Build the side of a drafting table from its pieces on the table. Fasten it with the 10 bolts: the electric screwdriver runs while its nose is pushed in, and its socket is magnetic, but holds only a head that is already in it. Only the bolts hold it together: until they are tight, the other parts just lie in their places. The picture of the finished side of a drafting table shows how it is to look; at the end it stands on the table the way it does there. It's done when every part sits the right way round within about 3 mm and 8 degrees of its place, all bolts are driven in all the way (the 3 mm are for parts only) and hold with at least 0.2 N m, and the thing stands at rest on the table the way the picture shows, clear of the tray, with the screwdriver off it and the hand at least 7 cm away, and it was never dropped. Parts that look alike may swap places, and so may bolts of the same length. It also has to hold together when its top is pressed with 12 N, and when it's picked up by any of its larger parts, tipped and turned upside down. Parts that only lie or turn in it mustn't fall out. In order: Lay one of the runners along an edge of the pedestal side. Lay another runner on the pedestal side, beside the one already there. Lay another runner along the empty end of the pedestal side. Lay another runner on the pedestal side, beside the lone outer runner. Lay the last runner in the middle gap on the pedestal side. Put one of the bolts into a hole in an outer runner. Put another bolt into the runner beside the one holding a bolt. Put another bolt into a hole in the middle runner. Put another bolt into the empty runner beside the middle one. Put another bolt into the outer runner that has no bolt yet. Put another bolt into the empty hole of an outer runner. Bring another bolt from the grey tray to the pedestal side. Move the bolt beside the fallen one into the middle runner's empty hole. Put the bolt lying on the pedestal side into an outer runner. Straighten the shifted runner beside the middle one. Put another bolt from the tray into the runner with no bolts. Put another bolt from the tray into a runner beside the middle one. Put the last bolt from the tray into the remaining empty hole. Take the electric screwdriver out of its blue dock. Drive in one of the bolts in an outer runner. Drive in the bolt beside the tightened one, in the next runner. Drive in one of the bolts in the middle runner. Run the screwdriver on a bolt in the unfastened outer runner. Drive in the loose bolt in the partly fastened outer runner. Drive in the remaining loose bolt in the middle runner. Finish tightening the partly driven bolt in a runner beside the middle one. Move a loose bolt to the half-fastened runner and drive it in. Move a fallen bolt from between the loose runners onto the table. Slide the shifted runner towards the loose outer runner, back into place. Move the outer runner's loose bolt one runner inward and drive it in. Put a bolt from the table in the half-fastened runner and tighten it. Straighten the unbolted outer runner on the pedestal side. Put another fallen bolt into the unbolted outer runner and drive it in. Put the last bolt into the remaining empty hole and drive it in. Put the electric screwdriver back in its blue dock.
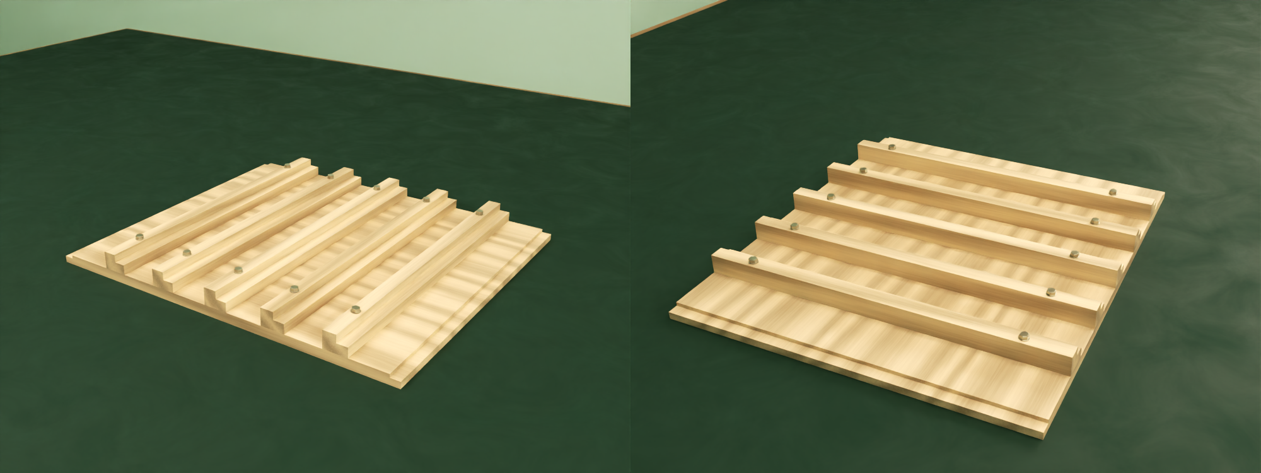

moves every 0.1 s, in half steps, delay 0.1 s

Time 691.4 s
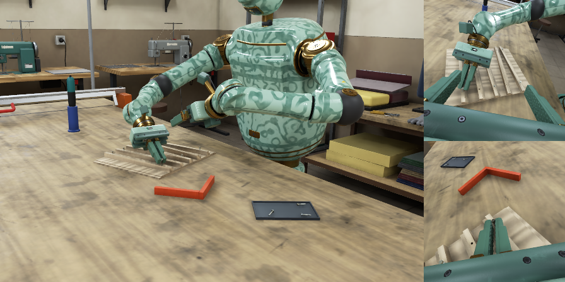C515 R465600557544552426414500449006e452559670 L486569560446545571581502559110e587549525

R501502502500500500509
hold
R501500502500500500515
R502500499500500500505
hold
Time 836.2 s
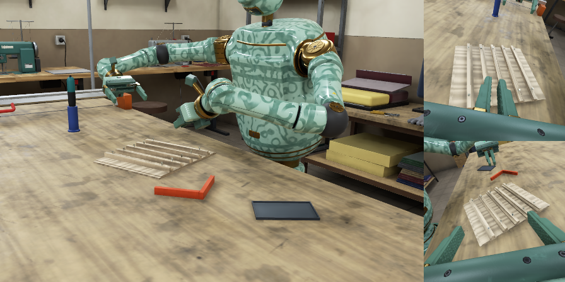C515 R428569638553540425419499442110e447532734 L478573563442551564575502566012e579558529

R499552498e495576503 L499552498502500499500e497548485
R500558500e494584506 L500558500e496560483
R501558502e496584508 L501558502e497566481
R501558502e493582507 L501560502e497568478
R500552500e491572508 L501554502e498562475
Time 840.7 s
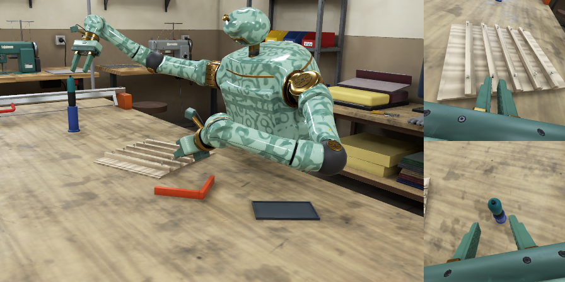C515 R366550688477582448409500540050e440542730 L478596562442551564575502566012e578582522

hold
hold
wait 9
R501502497
R498510494
R496522486
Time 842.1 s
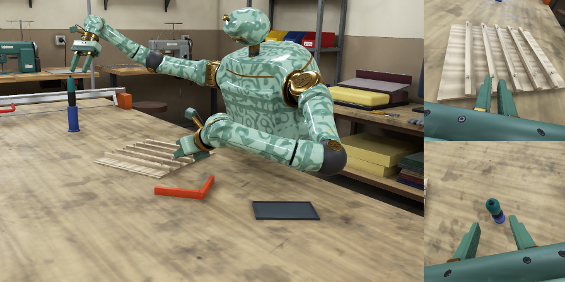C515 R366550688476582448409500541050e440542730 L478596562442551564575502566012e578582522

R492534481
R489544473
R487550470500500500503
R486550468
R484548470498500501493
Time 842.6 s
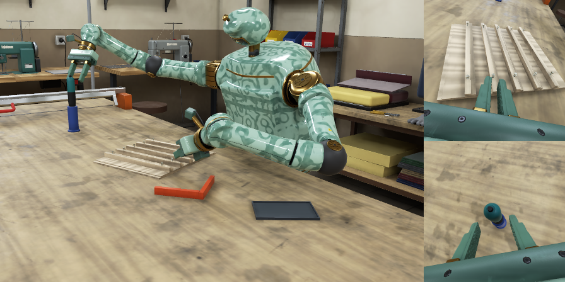C515 R363560682477582448409500541053e439546729 L478596562442551563575502566012e578582522

R488542472
R492536477
R493526483
R495518489
R498510494
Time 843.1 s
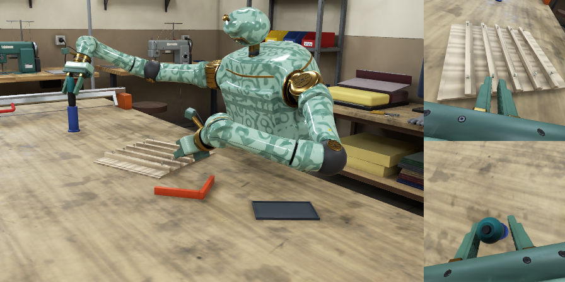C515 R360571675476582448409500541046e438551726 L478596562442551563575502566012e578582522

hold
hold
R501498502500500500460
R501498502500500500460
R502498499500500500460
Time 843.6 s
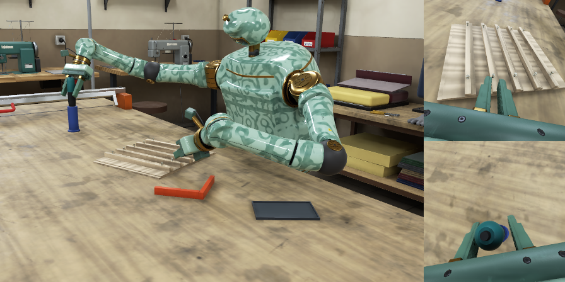C515 R360572674476582448409500541041e438552726 L478596562442551564575502566012e578582522

hold
hold
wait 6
R501490502
R501478502
R501456502
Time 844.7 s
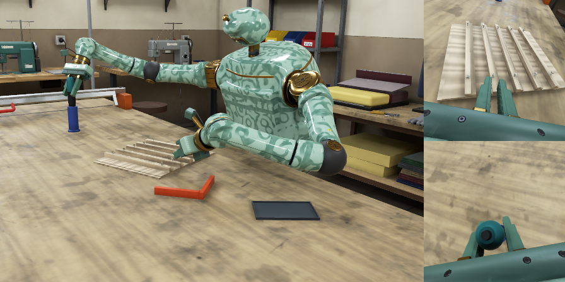C515 R360571674477582448409500541030e438552726 L478596562442551564575502566012e578582522

R501434502501500502500 L503498501
R503418501
R502412499
R503414501
R503418501
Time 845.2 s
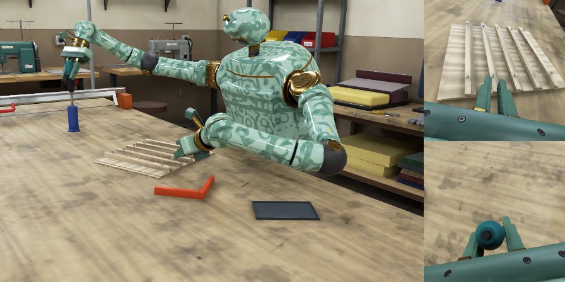C515 R360553674476582448409499541030e436543720 L478596562442551563575502566012e579582522

R503434501
R502454499
R500478500
R501490502
hold
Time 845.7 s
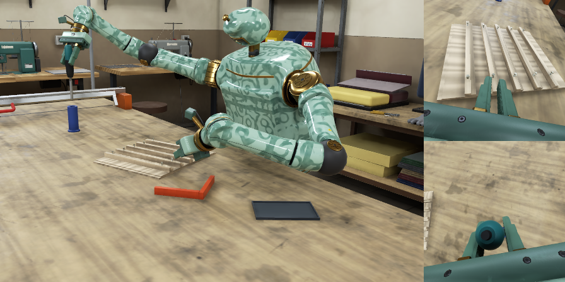C515 R360541674476582448409499541030e435532714 L478596562442551564575502566012e579582522

hold
hold
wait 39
R506498498 L501498504
R513500494500496500500 L499498513498502501500
R524502489502492499500 L495496528497502499503
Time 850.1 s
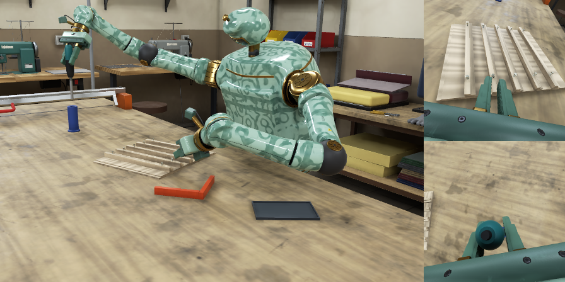C515 R360541674476582448409499541030e435532715 L478596563442551564575502566012e578582522

R540504480504488499500 L490494543495502496500
R558506471504482499500 L485492561494502494493
R574510463504476499500 L483492579491504494500
R585514458505472497500 L479490591491504494493
R591514453505470497500 L477490595491504494500
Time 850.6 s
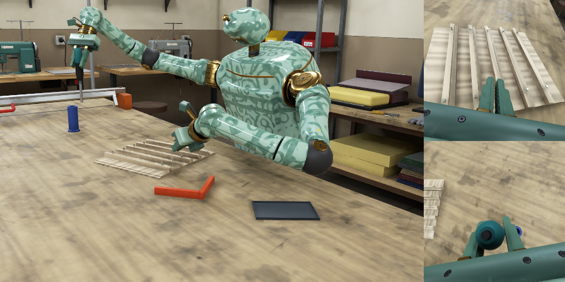C515 R374544666484584449404498526030e436537721 L474594578446557562577503564000e570582523

R595512451503468498500 L477488595491504494500
R596512450503468498500 L478488597490504492500
R596514450503468498500 L477488598490504492500
R595514451502468499500 L477488595491504494500
R595514451501468497500 L480490585491504494500
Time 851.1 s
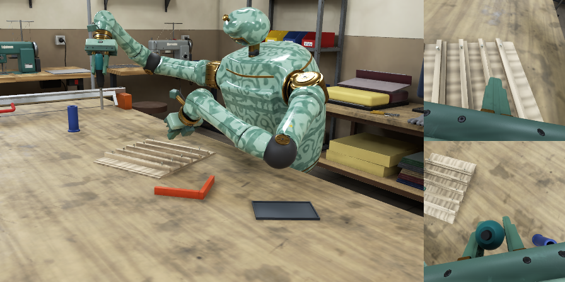C515 R398548653499586450400498499030e438542725 L467592604453566559579502561000e547580529

R593510452501468497500 L483492572494504494500
R592510450499468498500 L487492557495504496500
R594512449498470497500 L494494538
R595512451497470495500e488522472 L497496521497500499500
R592512450495468496500
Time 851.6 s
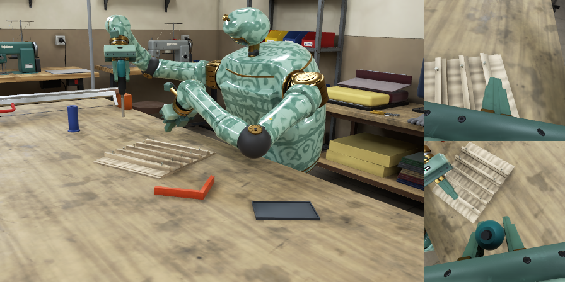C515 R422553640515586451404500471030e436546722 L464590619457570557581502558000e531576538

R592512450494468499500 L501500502500500500500
R590510451494470499500
R584508456493474497500
R569506463493478497500
R551504473496482498500 L501498502
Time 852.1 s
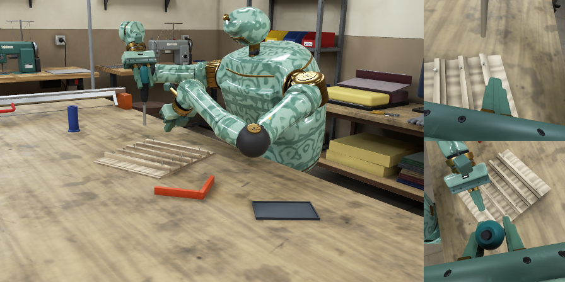C515 R445556627529584453415500448030e433551713 L463590619457571556581502558000e530576538

R534502482496488498500
R520500491
R509498496499498498500
hold
hold
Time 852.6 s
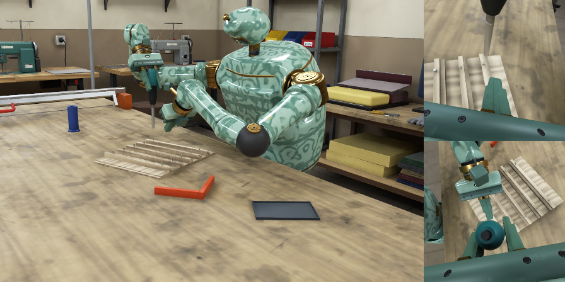C515 R452557624533582454419500441030e432554708 L463590620457571556581502558000e530576538

hold
R501496502
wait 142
R502502499 L500504500
R501510497 L502514499
R502520496 L502526499
R502524496 L502534499
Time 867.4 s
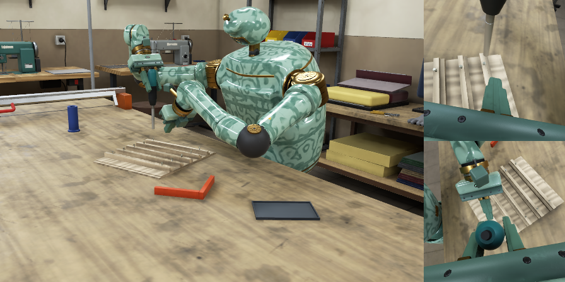C515 R452558623533582454419500441030e432554708 L463592619457571556581502558000e531577538

R502522499 L500536500
R500516500 L500530500
R501510502 L501520502
R501504502 L503514501
L502510499
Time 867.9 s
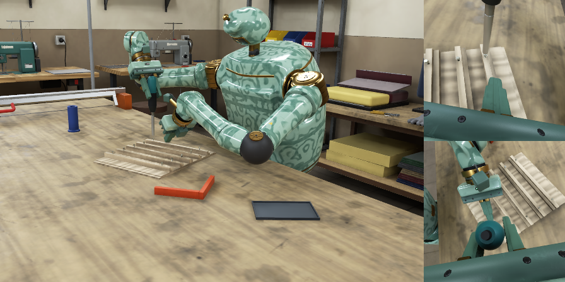C515 R452564622533582454419500441030e432557709 L463600619457571557581502558000e533581539

L502512499
L502514499
R500500500 L502516499
L501516502
hold
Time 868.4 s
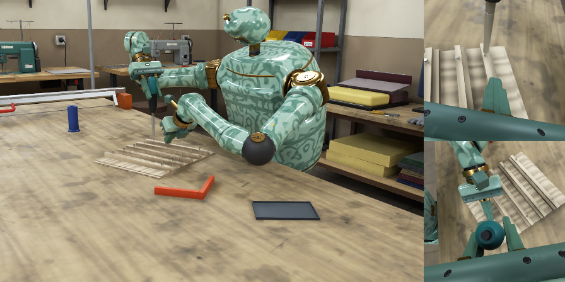C515 R452564623533582454419500441030e432557709 L463600619456569557581503558000e534582539

hold
hold
hold
hold
hold
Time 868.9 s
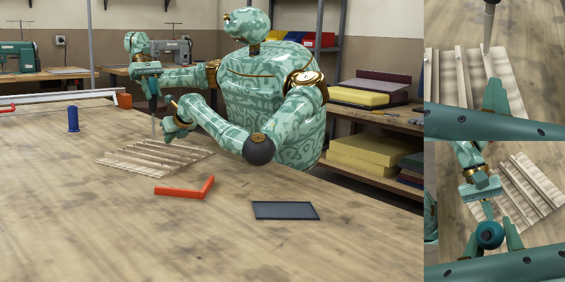C515 R452564622533582454419500441030e432557709 L463600619456569557581503558000e534582539

hold
hold
hold
R500498500
hold
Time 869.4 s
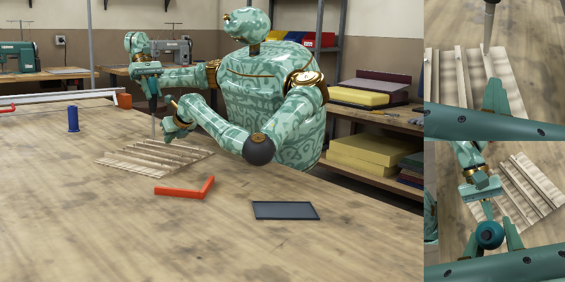C515 R452564623533582454419500441030e432557709 L463600619456569557581503558000e534582539

hold
hold
hold
hold
hold
